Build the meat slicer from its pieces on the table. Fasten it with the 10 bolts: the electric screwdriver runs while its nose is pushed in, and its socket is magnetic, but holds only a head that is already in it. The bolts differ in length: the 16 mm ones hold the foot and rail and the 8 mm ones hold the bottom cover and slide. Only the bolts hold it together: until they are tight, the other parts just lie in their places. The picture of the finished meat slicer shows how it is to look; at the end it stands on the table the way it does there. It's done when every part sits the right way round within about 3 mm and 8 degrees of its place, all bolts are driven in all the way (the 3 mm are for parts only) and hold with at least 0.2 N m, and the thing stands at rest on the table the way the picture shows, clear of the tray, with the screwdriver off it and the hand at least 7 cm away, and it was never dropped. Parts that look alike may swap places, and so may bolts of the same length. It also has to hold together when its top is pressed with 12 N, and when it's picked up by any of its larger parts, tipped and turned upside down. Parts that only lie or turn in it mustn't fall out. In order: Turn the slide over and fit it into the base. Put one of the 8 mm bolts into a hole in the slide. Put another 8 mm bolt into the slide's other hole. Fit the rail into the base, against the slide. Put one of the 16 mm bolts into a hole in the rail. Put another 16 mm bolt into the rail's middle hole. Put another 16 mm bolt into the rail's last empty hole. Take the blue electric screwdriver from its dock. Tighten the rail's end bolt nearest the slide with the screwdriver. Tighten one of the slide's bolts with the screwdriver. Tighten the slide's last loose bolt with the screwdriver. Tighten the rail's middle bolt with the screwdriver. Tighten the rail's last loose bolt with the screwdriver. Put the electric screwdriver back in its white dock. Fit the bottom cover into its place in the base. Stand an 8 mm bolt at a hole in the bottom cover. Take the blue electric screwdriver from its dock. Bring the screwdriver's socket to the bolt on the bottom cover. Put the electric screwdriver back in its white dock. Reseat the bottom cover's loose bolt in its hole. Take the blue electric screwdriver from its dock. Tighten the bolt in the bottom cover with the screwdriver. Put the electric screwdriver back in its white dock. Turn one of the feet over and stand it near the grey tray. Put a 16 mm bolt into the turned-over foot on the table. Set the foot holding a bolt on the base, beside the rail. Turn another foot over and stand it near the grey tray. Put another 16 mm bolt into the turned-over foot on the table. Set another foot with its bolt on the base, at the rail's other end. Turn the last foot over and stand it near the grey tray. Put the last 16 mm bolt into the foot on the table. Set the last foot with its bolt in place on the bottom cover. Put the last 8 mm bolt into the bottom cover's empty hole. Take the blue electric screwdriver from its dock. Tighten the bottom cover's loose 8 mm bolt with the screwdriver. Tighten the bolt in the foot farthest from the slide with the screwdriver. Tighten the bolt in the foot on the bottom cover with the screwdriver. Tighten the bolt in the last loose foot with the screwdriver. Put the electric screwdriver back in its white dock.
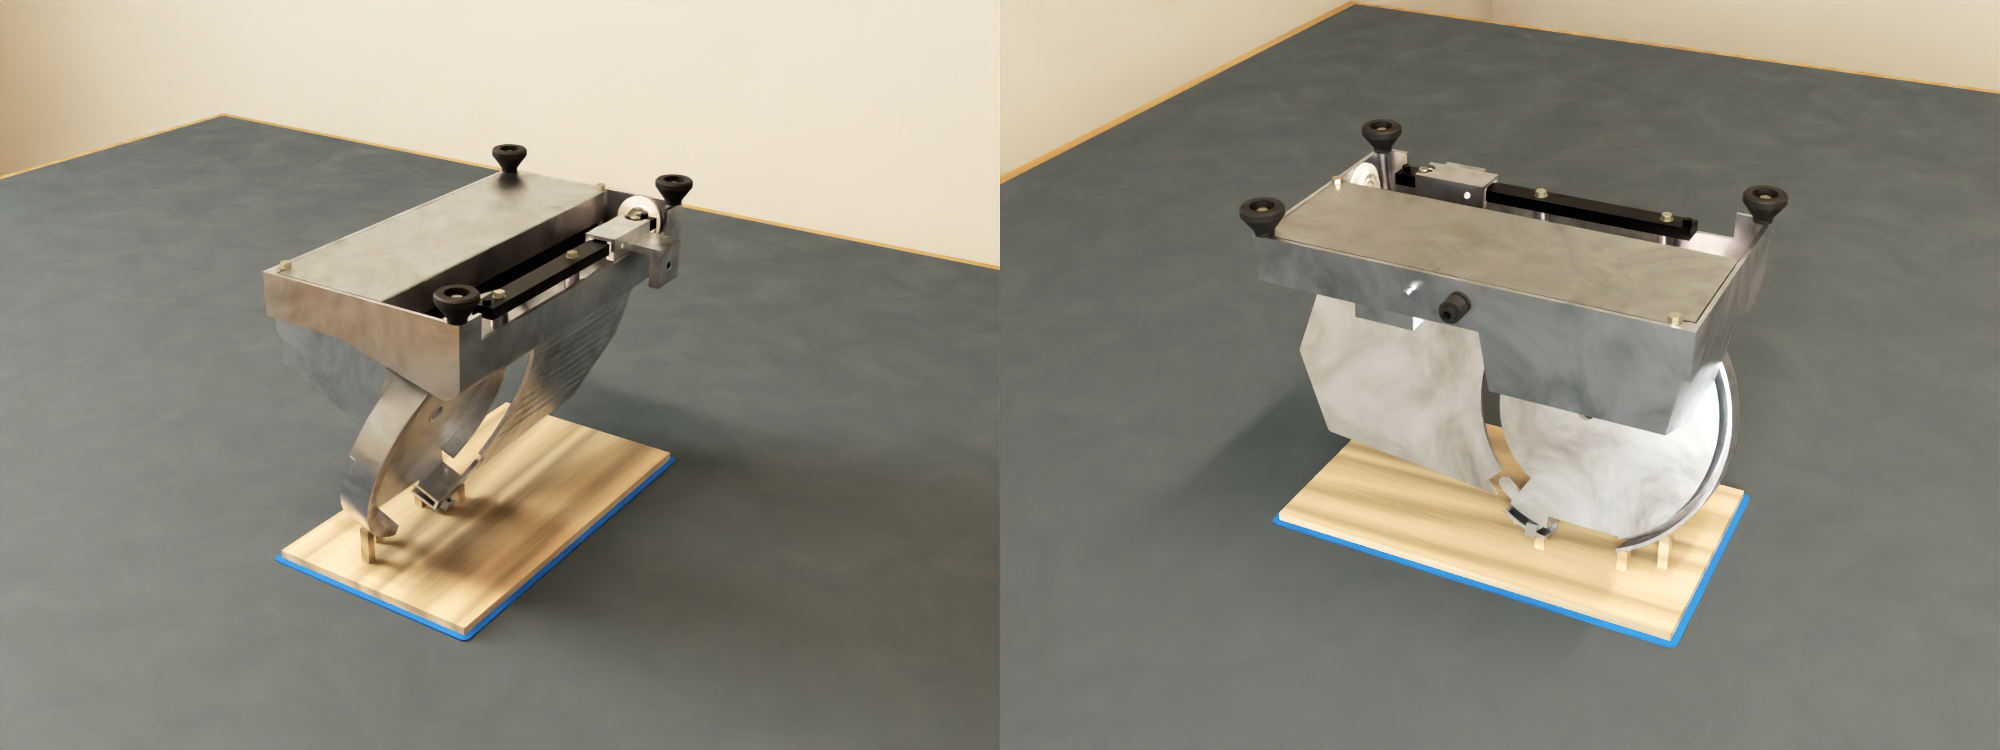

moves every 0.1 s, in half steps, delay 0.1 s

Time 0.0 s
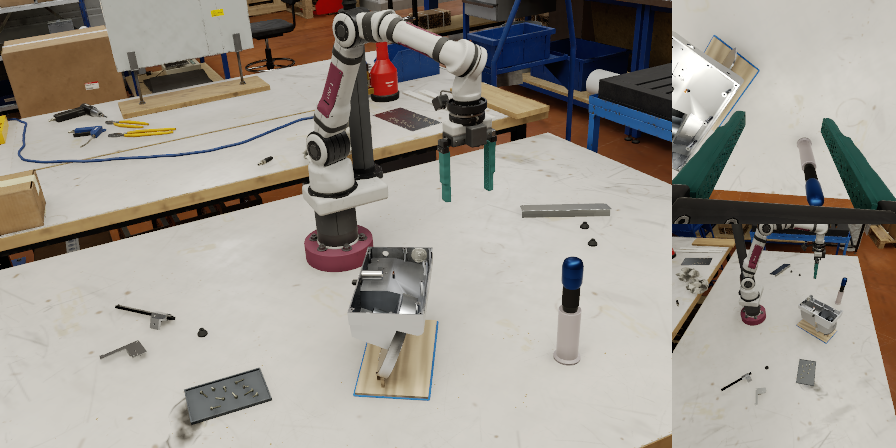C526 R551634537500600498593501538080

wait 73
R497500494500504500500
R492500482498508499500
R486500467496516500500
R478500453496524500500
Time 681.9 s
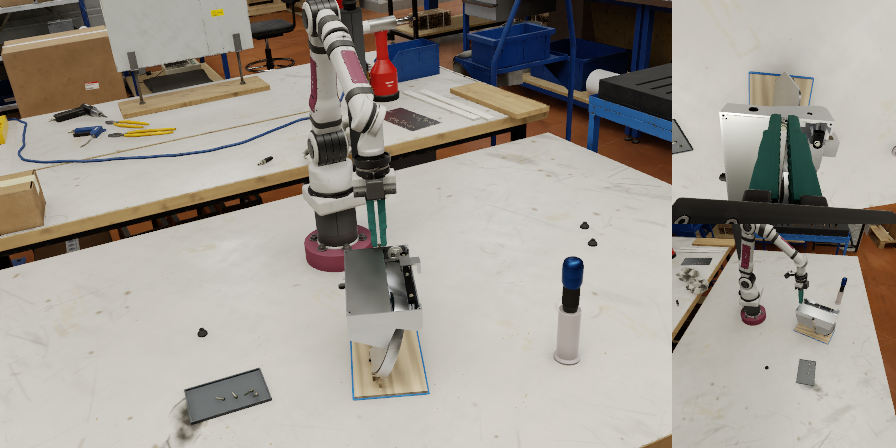C526 R507657537500600491600500502006

R504496502
R503498504
R503502504
hold
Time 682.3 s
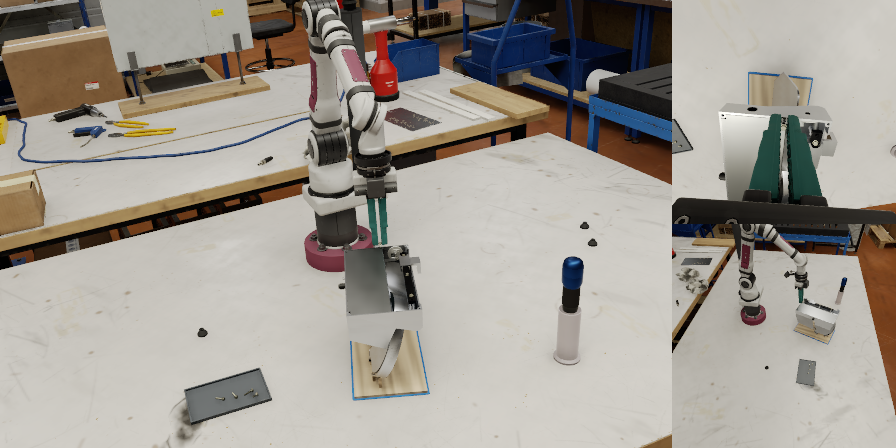C526 R507656538500600491600501502006

R500504500
R500504500
R500504500
R500504500
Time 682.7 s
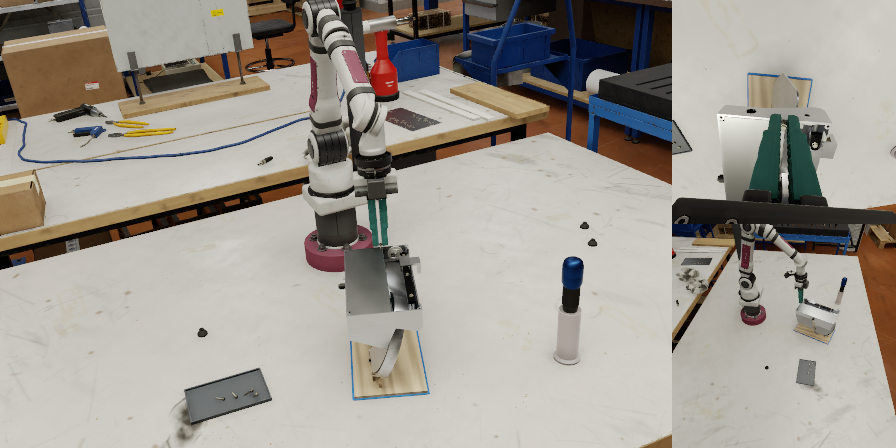C526 R507657538500600491600501502006

hold
hold
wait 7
R500502500
hold
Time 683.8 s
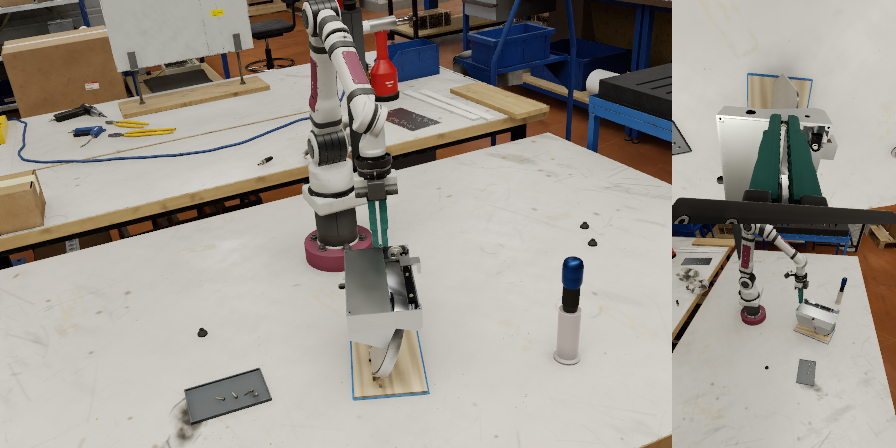C526 R507658538500600491600500502006

R500502500
R500502500
R500502500
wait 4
R500502500500500500514
R500502500500500500513
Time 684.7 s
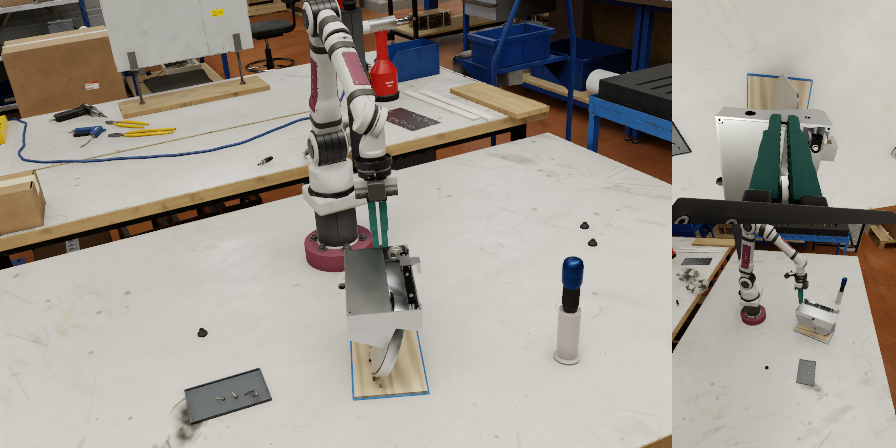C526 R507658538500600491600500502006

hold
hold
hold
hold
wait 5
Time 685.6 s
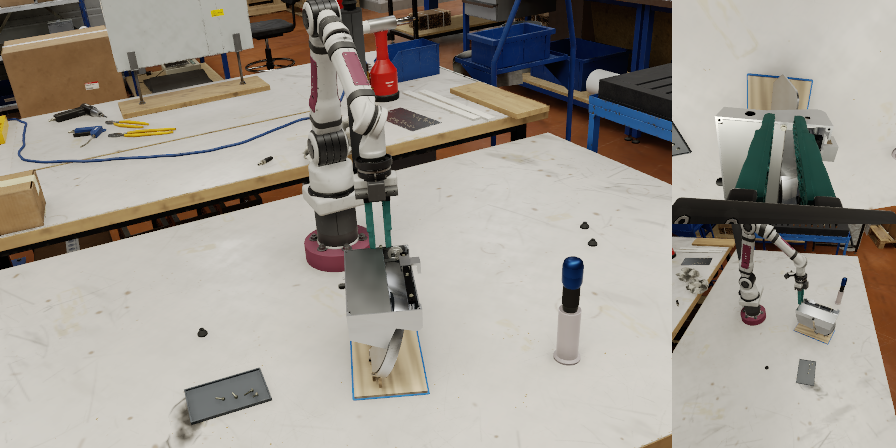C526 R507658538500600491600500502019

hold
hold
hold
hold
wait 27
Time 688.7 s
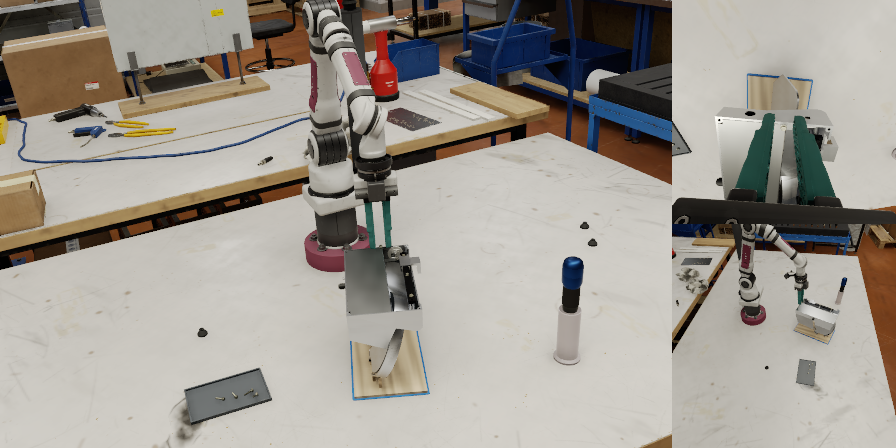C526 R507658538500600491600500502019

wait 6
R500498500
hold
R500494500
R500488500
R500480500
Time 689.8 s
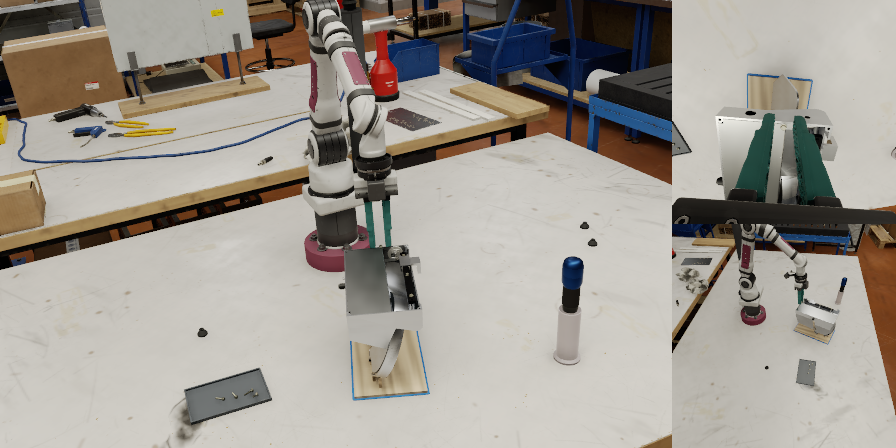C526 R507657538500600491600500502019

R500476500
R503472499501502498500
R509470496502506496500
R518476487504514493500
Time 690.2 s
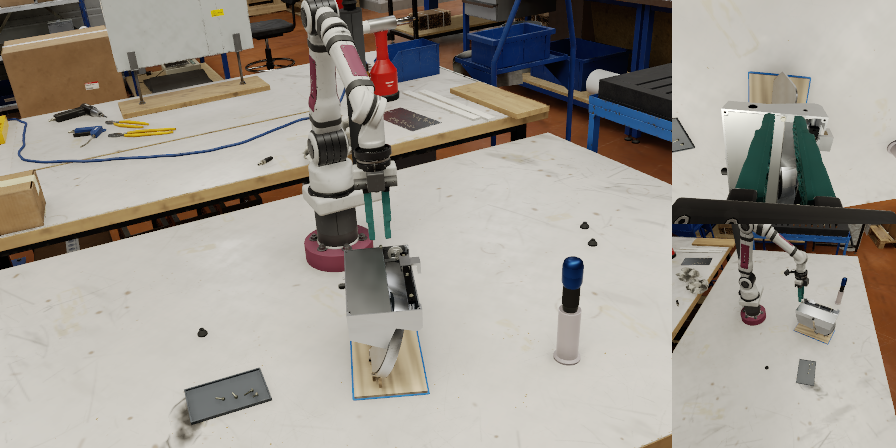C526 R508652538501600491600499501019

R530484478508520490500
R539490471510524485500
R546496466510528482500
R549498461509530480500
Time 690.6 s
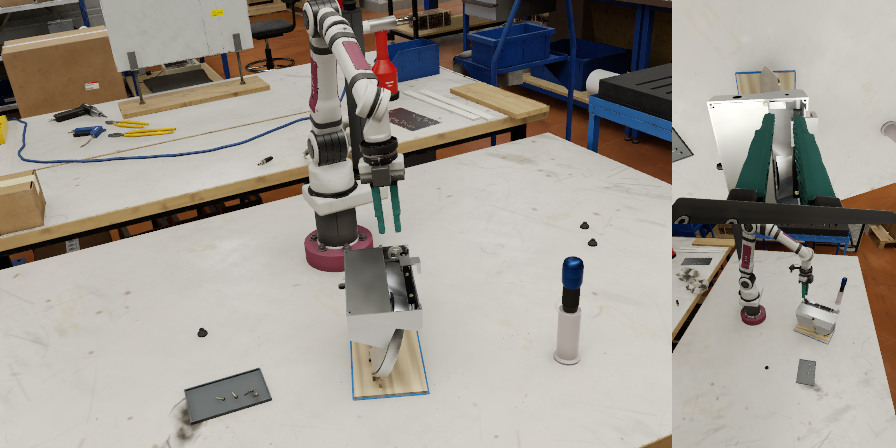C526 R514649534506600496599493487019

R552496460510530478500
R555494459510530478500
R555494458512530479500
R554494457512530479500
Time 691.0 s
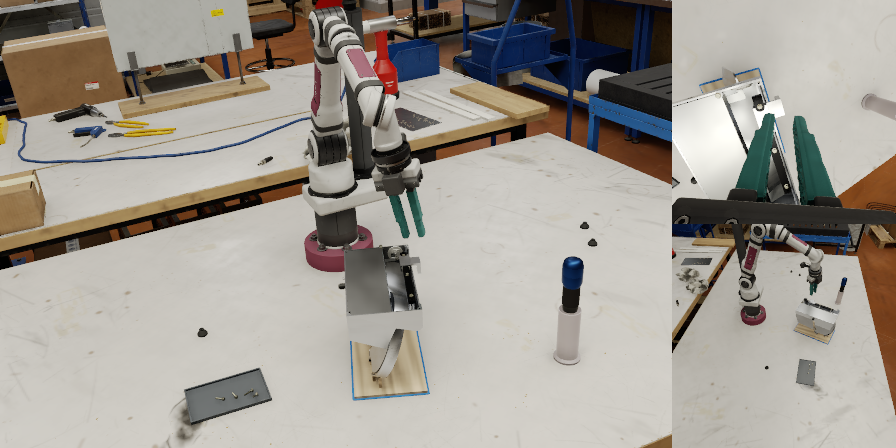C526 R526648524522598502590481462019

R552496456513530477531
R552496456513528477500
R552494456513528477500
R551494457515528476500
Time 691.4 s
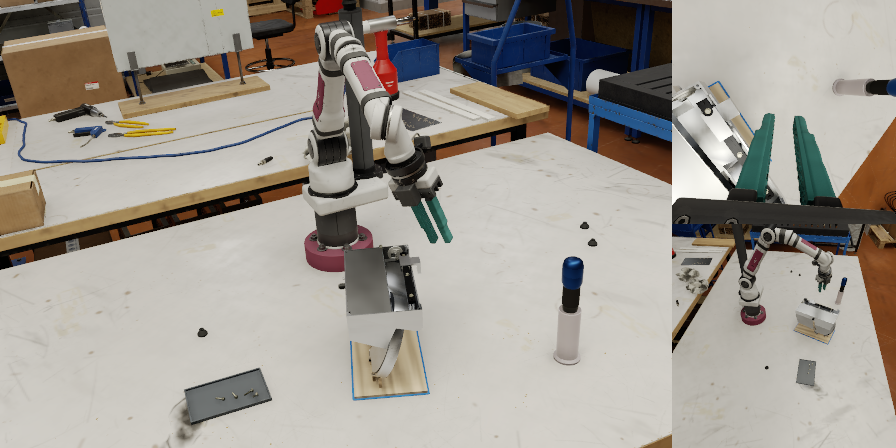C526 R536647517535594506578474443022

R550496459515526476500
R549498461517526477500
R546500462520526477500
R544502462520524477500
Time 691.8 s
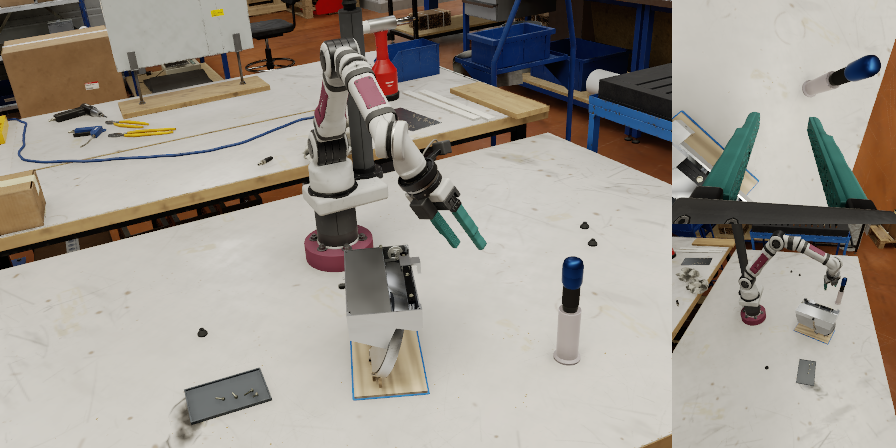C526 R548646507552585510559473424050

R540504465520524477500
R539506467522524478500
R538510468523522479500
R536512472525520480500
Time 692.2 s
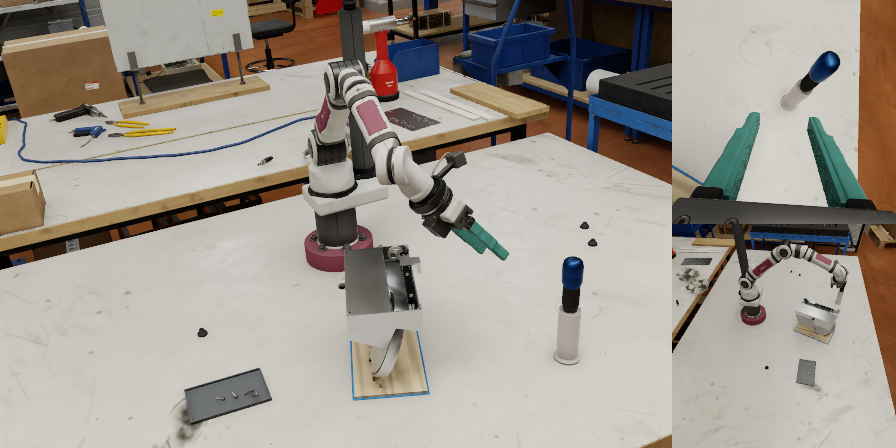C526 R556647501565575513543478413050

R532516474526520478500
R530520478525518480500
R530526482523516483500
R534530489518514487500
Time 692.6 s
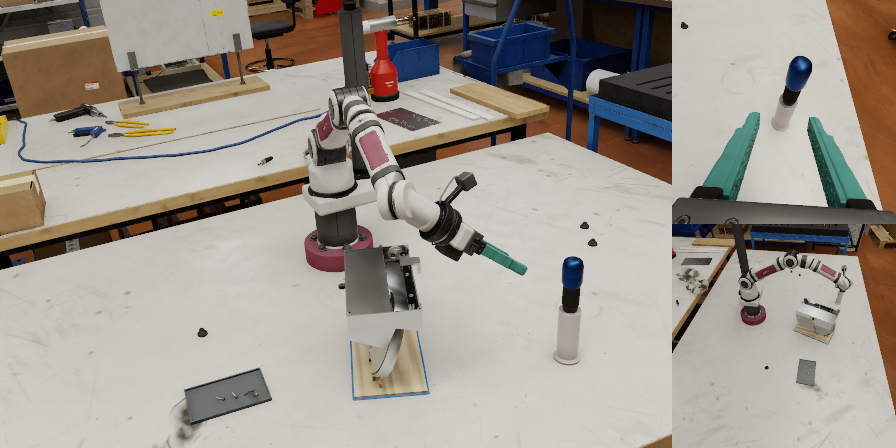C526 R564651496577562517528491405050

R538536494512510491500
R541538500506506494500
R538536505
R529528505
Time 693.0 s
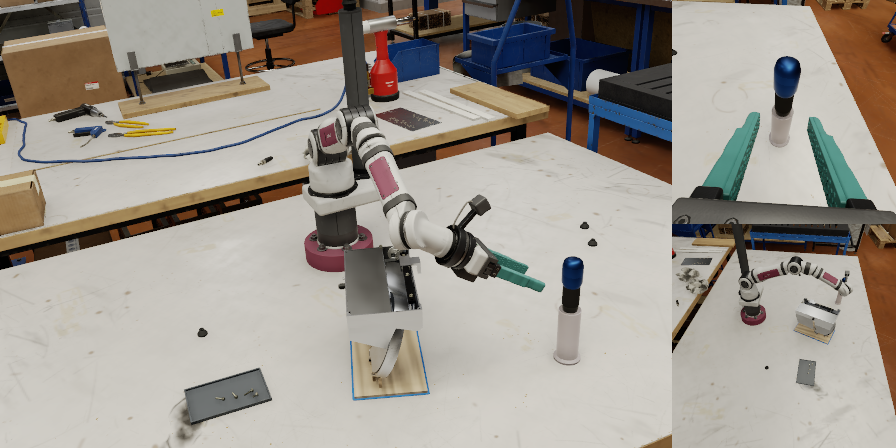C526 R572658495582555518522499402050

R520520504500500500500
R511510501
R504504500
hold
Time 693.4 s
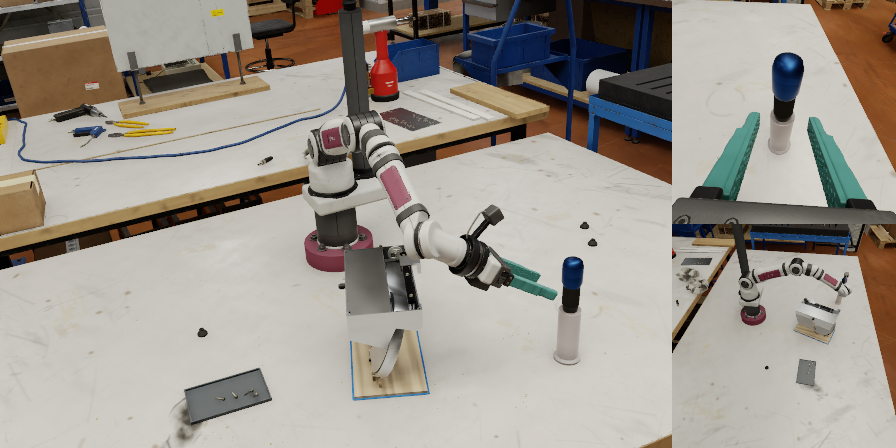C526 R577662496582555517521499402050

hold
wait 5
R502500501
R506502501
R512508502
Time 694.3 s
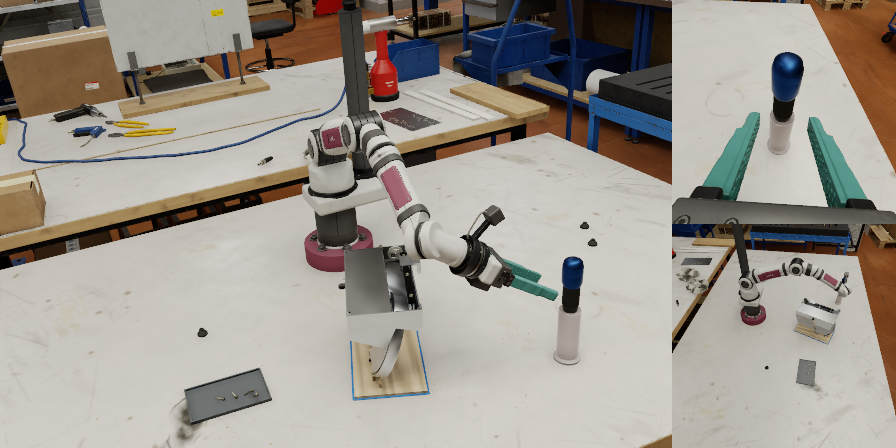C526 R577662496582555517521499402050

R520514504
R529518505
R537520507
R541524509
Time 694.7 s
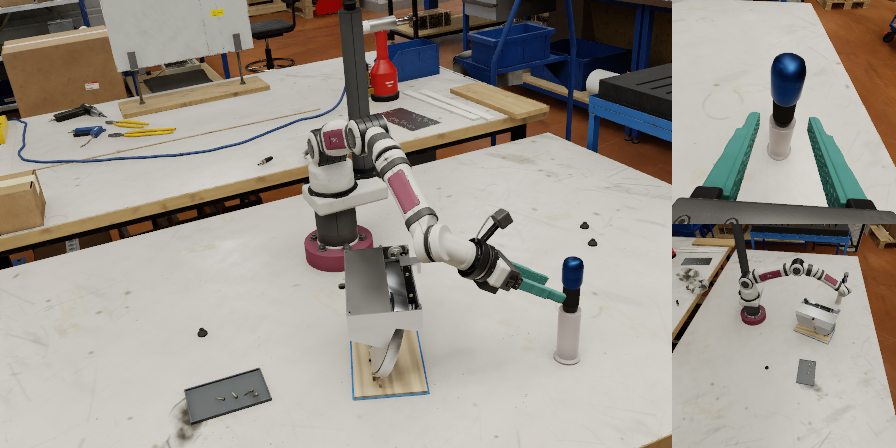C526 R582666497582555518521499402050

R539526508
R534522505497502501500
R526518503
R519512503500500500500
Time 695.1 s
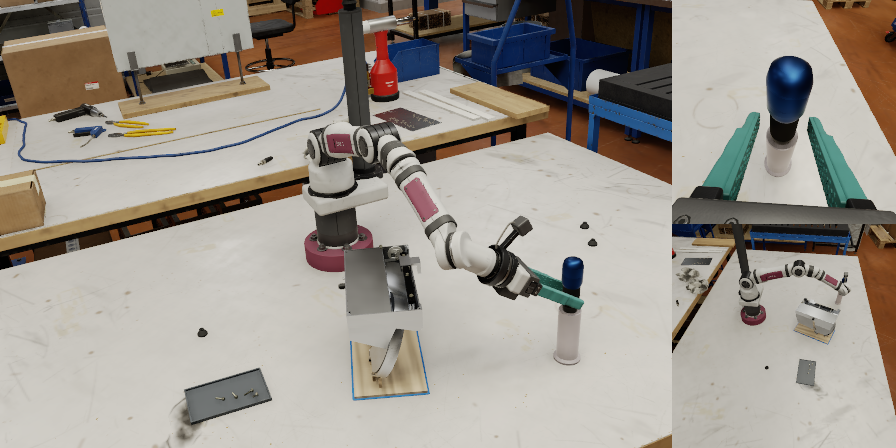C526 R590671499582555517521499402050

R511506504
R504502500
hold
R500500500
